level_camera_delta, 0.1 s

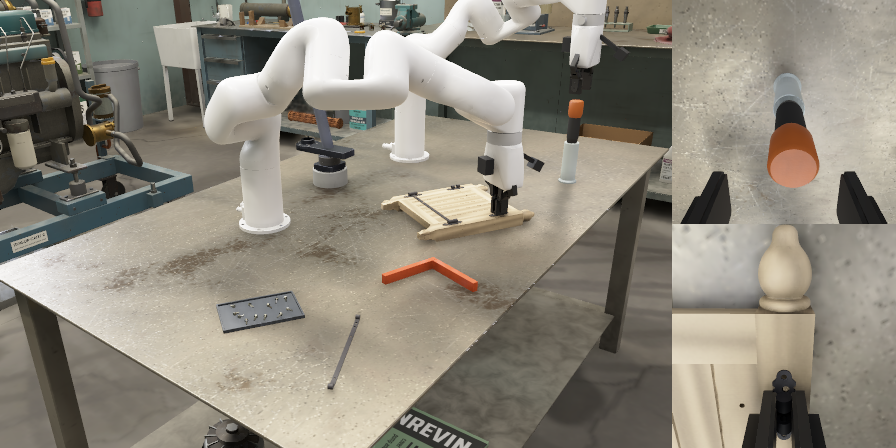R 364 537 1346, 1 100 0, 35 0 -94, 9. L 638 325 1650, 0 100 0, -64 0 -77, 62. Camera 596, -1 39 92, 100 3 0

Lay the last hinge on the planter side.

R500503499500500500491
